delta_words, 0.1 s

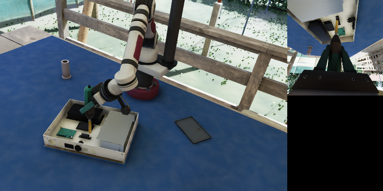R -146 599 732, -55 76 34, -53 0 -85, 34. Camera 768, 6 58 81, 100 -9 0

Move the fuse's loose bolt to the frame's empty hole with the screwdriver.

R right 1 down 2 away 3 close 34
